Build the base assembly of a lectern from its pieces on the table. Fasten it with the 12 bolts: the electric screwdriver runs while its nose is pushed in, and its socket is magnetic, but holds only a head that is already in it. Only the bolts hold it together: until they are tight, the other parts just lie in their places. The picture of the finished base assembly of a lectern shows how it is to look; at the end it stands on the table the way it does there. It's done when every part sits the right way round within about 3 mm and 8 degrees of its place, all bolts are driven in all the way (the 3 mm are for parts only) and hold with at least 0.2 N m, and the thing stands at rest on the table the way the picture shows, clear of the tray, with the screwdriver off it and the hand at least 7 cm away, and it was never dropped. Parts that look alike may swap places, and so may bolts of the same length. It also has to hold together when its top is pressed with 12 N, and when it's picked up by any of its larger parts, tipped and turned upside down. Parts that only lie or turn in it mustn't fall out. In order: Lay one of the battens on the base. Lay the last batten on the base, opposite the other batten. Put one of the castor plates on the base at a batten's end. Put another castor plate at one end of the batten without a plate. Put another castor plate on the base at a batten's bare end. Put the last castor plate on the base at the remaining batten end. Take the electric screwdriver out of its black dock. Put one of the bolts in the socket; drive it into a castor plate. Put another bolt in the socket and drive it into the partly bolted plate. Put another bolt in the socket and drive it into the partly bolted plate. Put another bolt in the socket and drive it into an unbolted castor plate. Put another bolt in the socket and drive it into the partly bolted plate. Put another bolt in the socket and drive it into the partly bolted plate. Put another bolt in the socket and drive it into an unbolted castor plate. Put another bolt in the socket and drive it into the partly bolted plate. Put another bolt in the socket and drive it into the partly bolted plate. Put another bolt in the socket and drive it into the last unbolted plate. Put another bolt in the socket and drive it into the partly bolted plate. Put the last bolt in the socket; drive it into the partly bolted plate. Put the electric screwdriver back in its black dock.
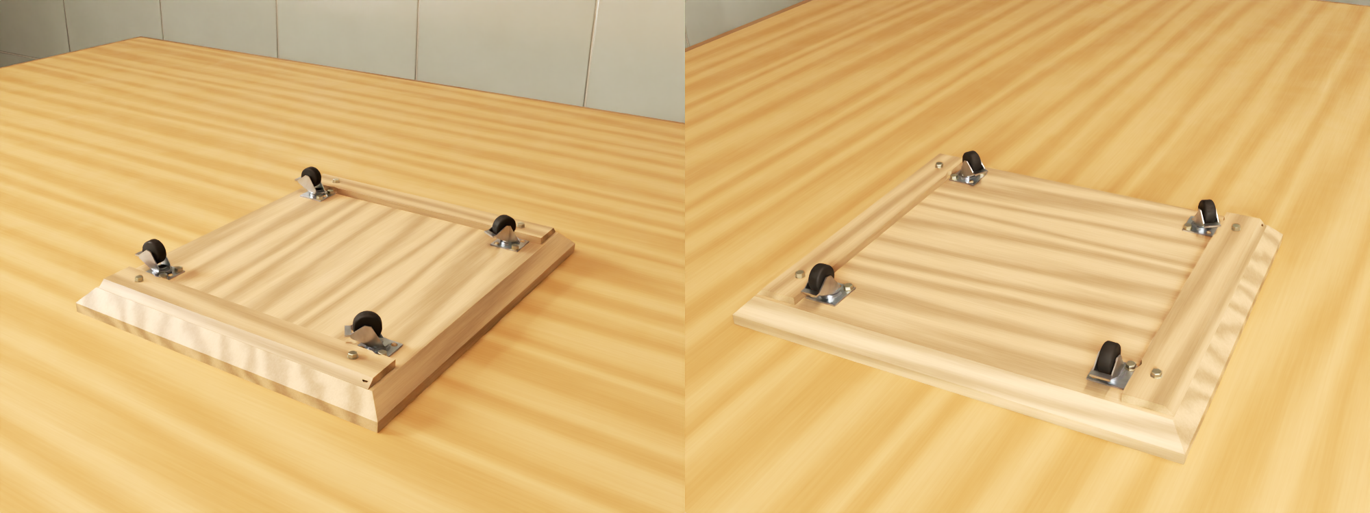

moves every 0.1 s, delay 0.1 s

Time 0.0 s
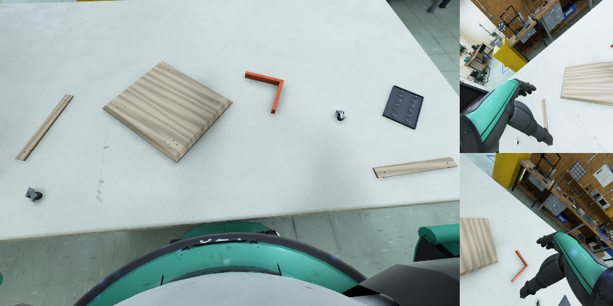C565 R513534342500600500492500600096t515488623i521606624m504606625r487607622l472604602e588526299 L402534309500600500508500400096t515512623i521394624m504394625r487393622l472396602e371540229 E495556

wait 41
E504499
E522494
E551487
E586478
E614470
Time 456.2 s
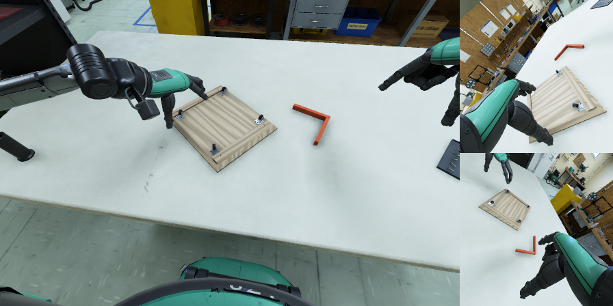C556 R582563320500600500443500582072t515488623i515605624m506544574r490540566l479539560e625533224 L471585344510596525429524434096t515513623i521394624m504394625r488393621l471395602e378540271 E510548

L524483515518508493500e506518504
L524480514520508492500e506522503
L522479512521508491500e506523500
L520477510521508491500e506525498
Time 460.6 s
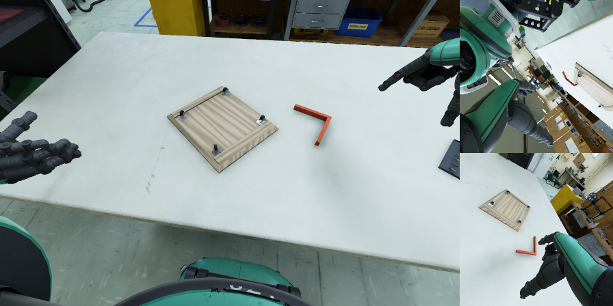C556 R582564320500600500443499582072t515488623i515605624m506544574r490540566l479539560e624533224 L419562303557510582419485557096t515513623i521394624m504394625r488393621l471395602e389563199 E510548

B500530500
L498500500 B500536500
B500541500
B500546500
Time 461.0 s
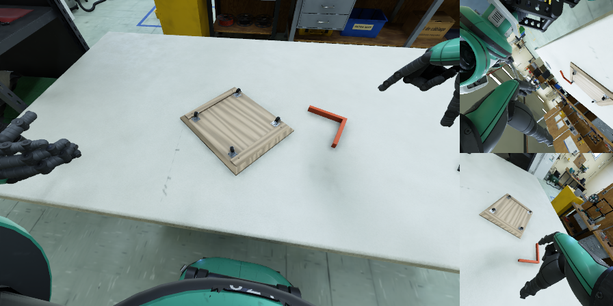C556 R582564320500600500443500582072t515488623i515605624m506544574r490540566l479539560e625533224 L419562303557510582419485557096t515513623i521394624m504394625r488393621l471395602e390563199 E510548

B500551501
B500555501
B500558500
B500559500
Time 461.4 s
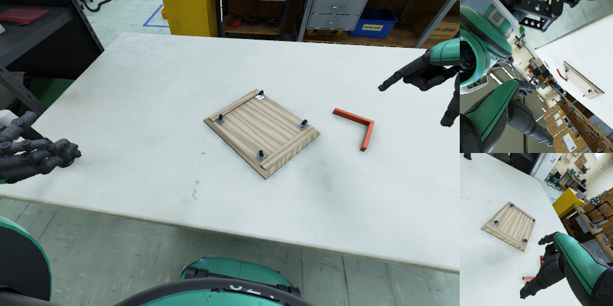C556 R582564320500600500443500582072t515488623i515605624m506544574r490540566l479539560e625533224 L419562303557510582419485557096t515513623i521394624m504394625r488393621l471395602e390563199 E510548

B500560500
B500560500
B500559500
B500556501
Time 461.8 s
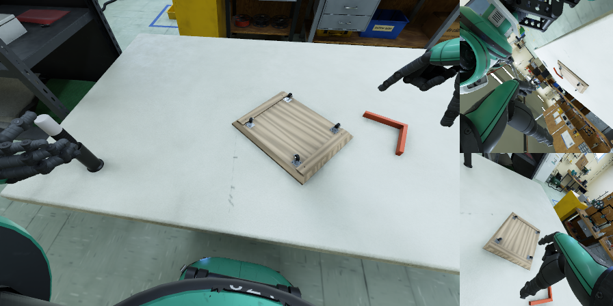C556 R582564320500600500443500582072t515488623i515605624m506544574r490540566l479539560e625533224 L419563303557510582419485557096t515513623i521394624m504394625r488393621l471395602e390563199 E510548

B500554501
B500550500
B500546500
B500540500
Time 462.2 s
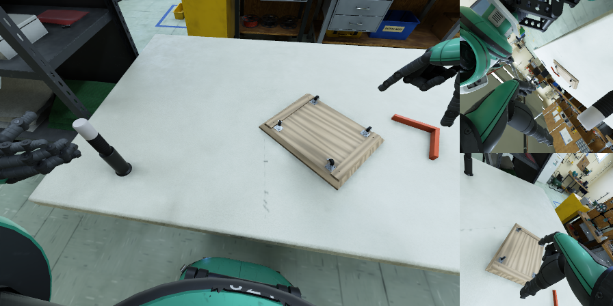C556 R582564320500600500443500582072t515488623i515605624m506544574r490540566l479539560e625533224 L419563303557510582419486557096t515513623i521394624m504394625r488393621l471395602e390563198 E510548

B500535500
B500528500
B500521500
B500514500
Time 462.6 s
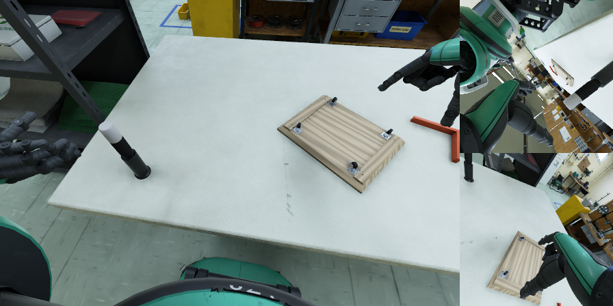C556 R583563320500600500443500582072t515488623i515605624m506544574r490540566l479539560e626533224 L419563303557509582419486557096t515513623i521394624m504394625r488393621l471395602e391563198 E510548

B500507500
hold
hold
hold
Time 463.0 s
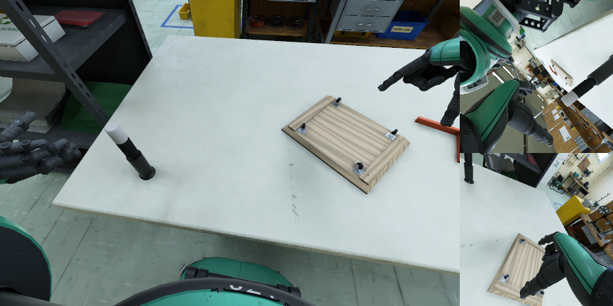C556 R582564320500600500443500582072t515488623i515605624m506544574r490540566l479539560e625533224 L419562303557510582419485557096t515513623i521394624m504394625r488393621l471395602e390563199 E510548

hold
hold
hold
hold
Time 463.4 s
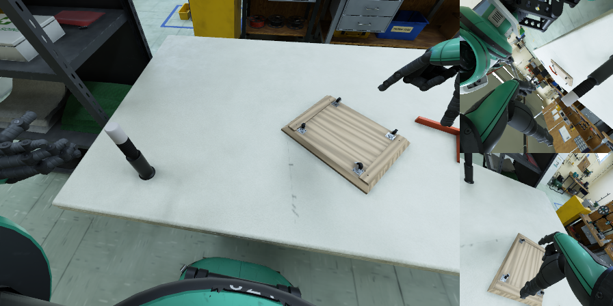C556 R582564320500600500443500582072t515488623i515605624m506544574r490540566l479539560e625533224 L419563303557510582419485557096t515513623i521394624m504394625r488393621l471395602e390563199 E510548

hold
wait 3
E504501
E522505
E548511
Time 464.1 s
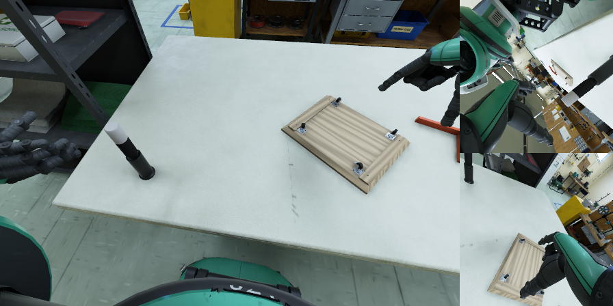C556 R583564319500600500444500583072t515488623i515605624m506544574r490540566l479539560e625533223 L420562303557510581420485558096t515513623i521394624m504394625r488393621l471395602e390563200 E510548

E566514
E563514
E541509
hold
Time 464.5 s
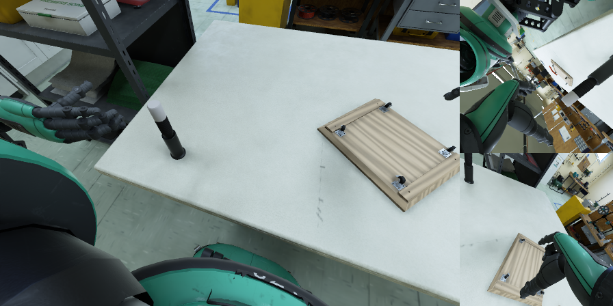C558 R603563297500600500465500594072t515488623i515605624m506544574r490540566l479539560e620532193 L440562321575510565436485576096t515513623i521394624m504394625r488393621l471395602e386562227 E524551

hold
hold
hold
hold
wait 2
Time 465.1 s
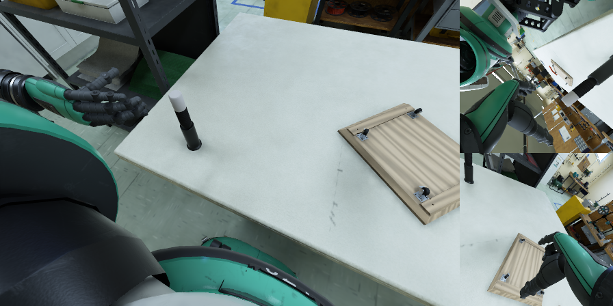C559 R605563292500600500469500595072t515488623i515605624m506544574r490540566l479539560e618532188 L444561323578510562440485578096t515513623i521394624m504394625r488393621l471395602e386562232 E527552

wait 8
L500500500
L501507501e504507501
L503515502e508515501
L505526503
L506535504
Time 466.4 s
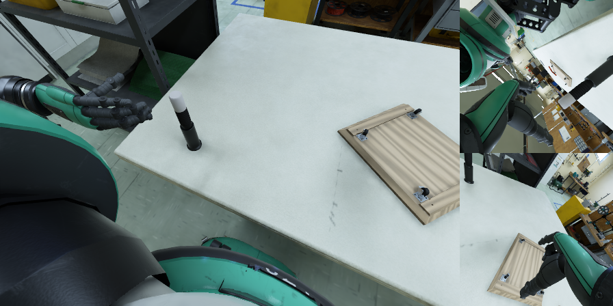C559 R605563293500600500469500595072t515488623i515605624m506544574r490540566l479539560e618532188 L446568324578509562440485578096t515513623i521394624m504394625r488393621l471395602e388567233 E527552

L507538505
L508538504
L508538505
L508537506
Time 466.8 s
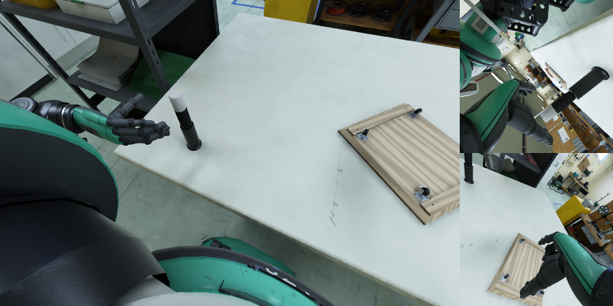C559 R605563293500600500469500595072t515488623i515605624m506544574r490540566l479539560e618532188 L449585326578509562440485578096t515513623i521394624m504394625r488393621l471395602e390570234 E527552

L506532505
L503524503
L501513501
L500505500
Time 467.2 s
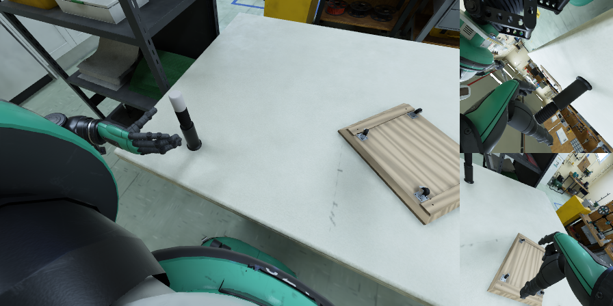C559 R605563292500600500469500595072t515488623i515605624m506544574r490540566l479539560e618532188 L451595328578509562440485578096t515513623i521394624m504394625r488393621l471395602e391573236 E527552

hold
hold
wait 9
L501499501
L505499504
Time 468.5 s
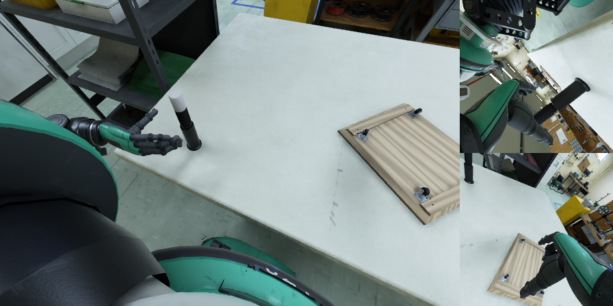C559 R605563293500600500469500595072t515488623i515605624m506544574r490540566l479539560e618532188 L451596328578510562440485578096t515513623i521394624m504394625r488393621l471395602e391573237 E527552

L511500508
L517500513
L522500517500499500500
L523500519
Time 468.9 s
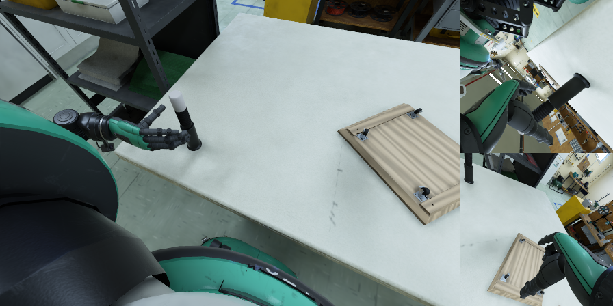C559 R605563292500600500469500595072t515488623i515605624m506544574r490540566l479539560e618532188 L458596333578510562439485578096t515513623i521394624m504394625r488393621l471395602e391575242 E527552

L523500519
L523500518
L522499517
L516499513
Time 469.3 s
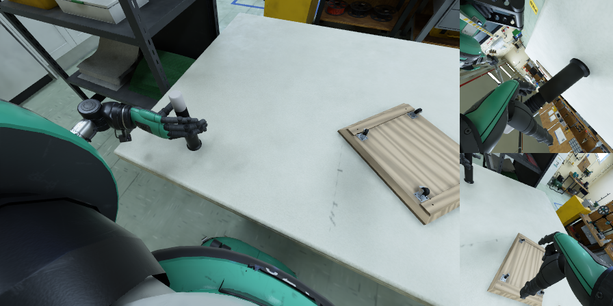C559 R605563292500600500469500595072t515488623i515605624m506544574r490540566l479539560e618532188 L468596341578510562439485578096t515513623i521394624m504394625r488393621l471395602e392577252 E527552

L510499509
L507499506
L506499505
L505500504
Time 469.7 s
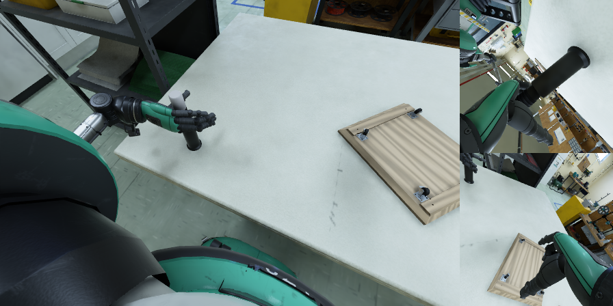C559 R605563293500600500469500595072t515488623i515605624m506544574r490540566l479539560e618532188 L471596345577510562439485578096t515513623i521394624m504394625r488393621l471395602e393578256 E527552

L504500503
hold
hold
hold
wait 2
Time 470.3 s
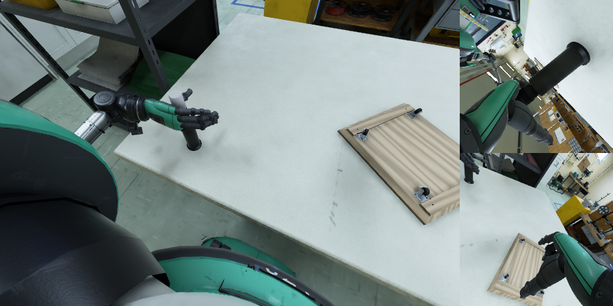C559 R605563292500600500469500595072t515488623i515605624m506544574r490540566l479539560e618532188 L472596346577510562439485578096t515513623i521394624m504394625r488393621l471395602e393578257 E527552

hold
Lt501495502i500512503m500503500
Lt508478504i500544498m501523498r500515502l501504502
Lt514450499i499565472m501559475r501552490l502526507
Lt514433482i500550442m501559452r502568462l506560493
Lt511451480i499520447m499538445r502549439l507563462
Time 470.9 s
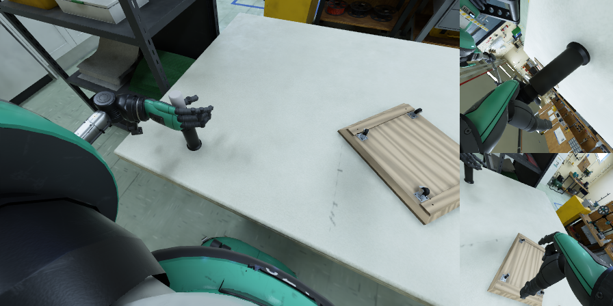C559 R605563292500600500469500595072t515488623i515605624m506544574r490540566l479539560e618532188 L472596346577510562439485578000t528466623i520461596m505450602r489445611l472426609e393578257 E527552

Li500499470m500510464r502519452l506537447
Lt503489491i500496487m501501488l501509463
Lt501494495i500494490m501500492r500499491l499499486
Lt500494495i500494489m501499492r500498490l500497488
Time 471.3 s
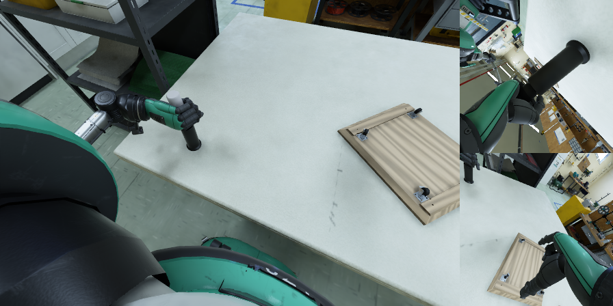C559 R605563292500600500469500595072t515488623i515605624m506544574r490540566l479539560e618532188 L473596346577509563439485578000t534440606i520462572m505461573r490466570l479466568e393578257 E527552

Lt500496496i501493489m500499491r500497489l500496486
L498499498t500498498i501493488m500498490r500497488l500495486
L497497498t500498498i501492488m500498489r500496487l500494485
L497494498t500497499m500498488r500495487l499492482
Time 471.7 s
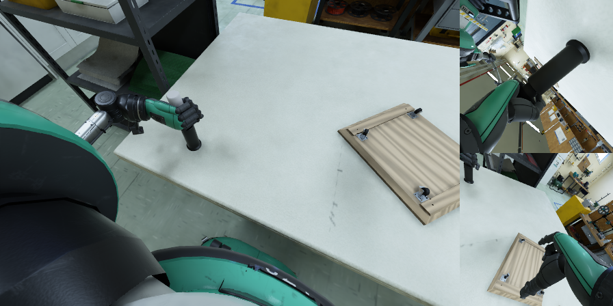C559 R605563292500600500469500595072t515488623i515605624m506544574r490540566l479539560e618532188 L473595346578509562439485578000t535437603i520462571m505462572r490466569l479466567e393578257 E527552

L497490498499500501500i501491487m500497487r500494486l499493484
L498484498r499494485l499493483
L499476499m500496487r499493485
L500470499i500491487m500495486r499493484l500493482
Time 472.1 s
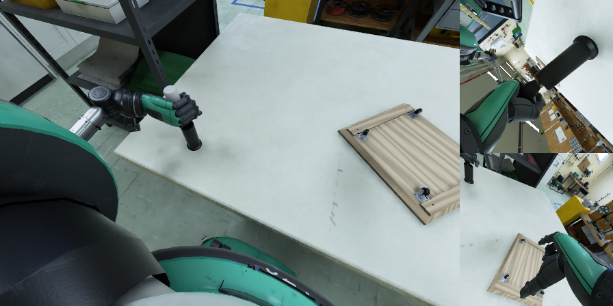C559 R605563292500600500469500595072t515488623i515605624m506544574r490540566l479539560e618532188 L472589346577510563439486578000t535437604i520462570m505463571r490466568l479467566e392576258 E527552

L500466500
L500464500m500494485l500493482
L499464499i501491486r500493484
L498467498m501494485l499493481
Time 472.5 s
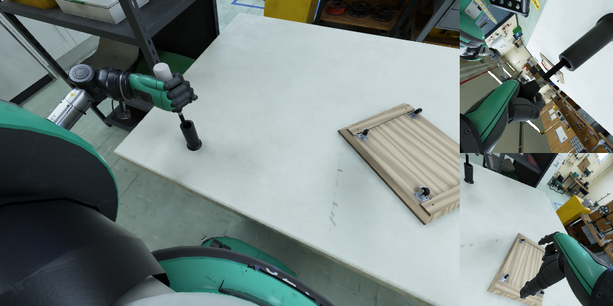C559 R605563292500600500469500595072t515488623i515605624m506544574r490540566l479539560e618532188 L472574345577510562439485578000t535437604i520463570m505463570r491467567l479468566e389573259 E527552

L499474499r500493484
L500482500t499498498i500491487m500494485r499493483
L500491500
Li500491487l499492481
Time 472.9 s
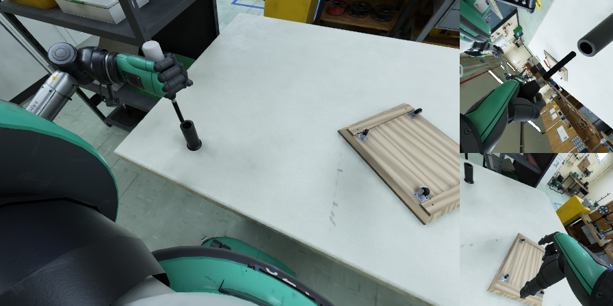C559 R605563292500600500469500595072t515488623i515605624m506544574r490540566l479539560e618532188 L472566345577510562439485578000t535437603i520463569m506464570r491468566l479469565e388571261 E527552

hold
L500499500r500492483
Ll500492480
Lm500494485
hold
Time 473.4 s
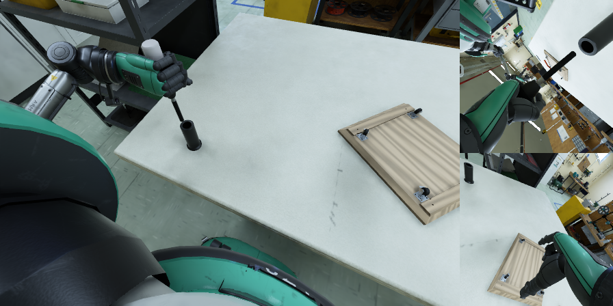C559 R605563292500600500469500595072t515488623i515605624m506544574r490540566l479539560e618532188 L472566345578510562439485578000t535437603i520463569m506464569r491468566l479469564e388571261 E527552

Lr499492483
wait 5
Ll499492480
Lm500493486r499492482
hold
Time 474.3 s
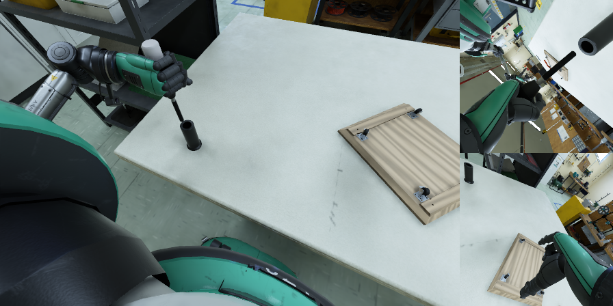C559 R605563292500600500469500595072t515488623i515605624m506544574r490540566l479539560e618532188 L472566345578510562439485578000t535437603i520464569m506464569r491468566l479470564e388571261 E527552

hold
hold
hold
Lr499492483
hold
hold
hold
hold
Lm499493487l499491481
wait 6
Lr500491484
Lm500493487
hold
hold
hold
hold
Ll498492481
hold
hold
hold
hold
Lr499492484l499491481
hold
hold
Li501490488
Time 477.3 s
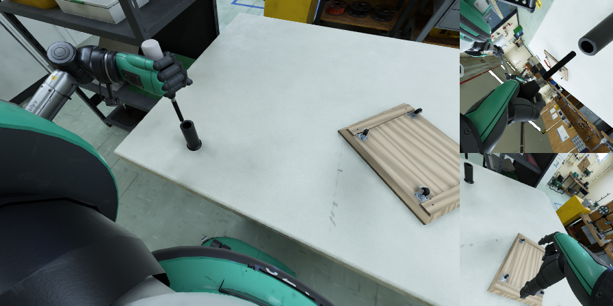C559 R605563292500600500469500595072t515488623i515605624m506544574r490540566l479539560e618532188 L472566345578510562439485578000t535437603i520464569m506464569r491469566l479470564e388571261 E527552

hold
hold
Li500490488
hold
Lm500493488
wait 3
R501500499500501500500t501503501i500491502 L501499499l499491482
R508504495500504500500t501508502i500485502 L506500500
R517509491500508500500t500511501i500483496 L512501500499500501500
R529515486500513500500t500513500i500488491 L520502500
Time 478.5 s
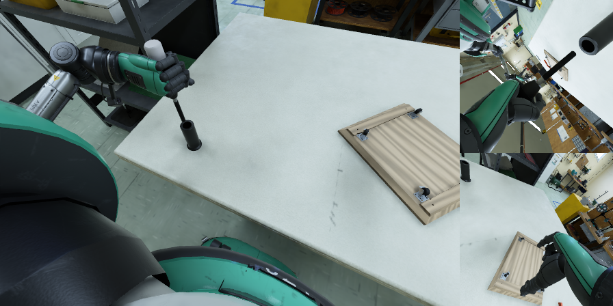C559 R609565291500600500475500597057t515495625i515590625m506544574r490540566l479539560e617531185 L475567345578510562439486578000t535437603i520464569m506464569r491469566l479470564e388571262 E527552

R537519482499517500500t500510497i501489484 L525502499
R540521479499519500500t500510492i501490487 L527503499l498492482
R538521479500519500500t500512484i501490492 L527503499m499493487
R537520480500519499500t500510485i501490497 L526504500r499491485
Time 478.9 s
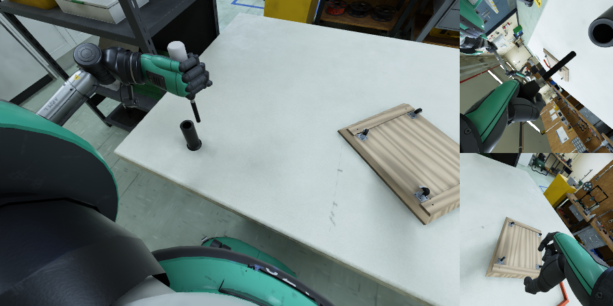C559 R625573282500600499502501600034t516510617i516576608m506544574r490540566l479539560e614528175 L486568345578511562439486578000t535437603i520464569m505464569r491469566l479470564e388570268 E527552

R538520482499519499500t501511490i501489500 L526504500499500501500
R539521482499519499500t501510496i501488500 L526504500
R541521481500519500500t502510499i501495500 L527503499l499491482
R541521480500519500500t501509500i501495500 L527502499500500501500e506499518
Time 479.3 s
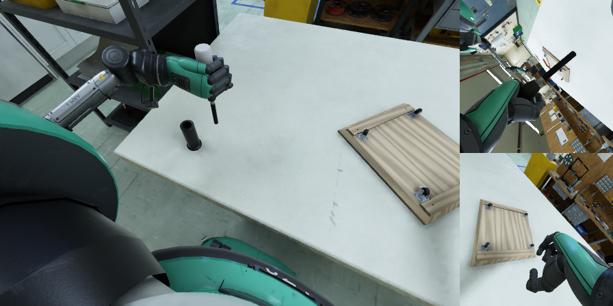C559 R642583274500600499530501595015t517523607i518563608m506544574r490540566l479539560e612526171 L498570345577512562439486578000t535437603i520463569m505464569r491468566l479470564e389568275 E527552

R540521480499519499500t501507500i501497500 L527501499m500493487
R540522480499518499500t500508500i500497500 L527501499
R540521480500518499500t500500499i500496499l500500499 L526502499i501490488
R540521480499519499500t501506496i502489495m500500498r500501498l500500498 L526504499
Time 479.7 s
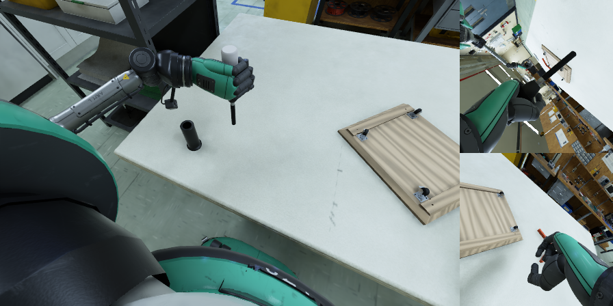C559 R660592265500600498555502583005t517532607i518560608m506544574r490540566l479539560e612526171 L509572345577512562439485578000t535437603i520463569m505464569r491468566l479470564e393568284 E527552

R539521481499519499500t502514492i504483490m500500497r500500497l500500497 L527505499499500501500
R539520481500519499500t502517491i503485490m500500497r500500497l501500497 L527504500
R540519480500519499500t499498503i498510505m500500502r500500502l500500502 L527503500l499491482
R539519481499519500500i498510505m500500502r500500502l500500502 L527503499
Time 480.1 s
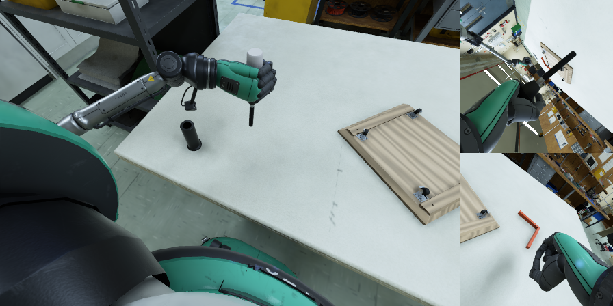C559 R677601257499600497577502564000t518539603i520551604m507544572r490540563l479539557e613529174 L521574345577513562439485578000t535437603i520463569m505464569r491469566l479470564e399570291 E527552

R539519482499519500500 L527503499
R539520481499519499500m500500501r500500501l500500501 L526503499499501501500
R539520481499518499500 L525503500
R532516484499515499500 L521502500
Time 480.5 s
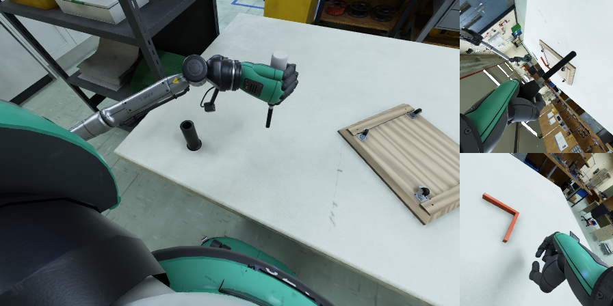C559 R694610248498600496591503541002t517535606i518560608m507544574r490540566l479539560e616535181 L533576345577513562440486579000t535437603i520463569m505464569r491469566l479470564e408573297 E527552

R522511488500511499500 L516501500
R511505494500506499500 L508500499
R503501499 L502499499
hold
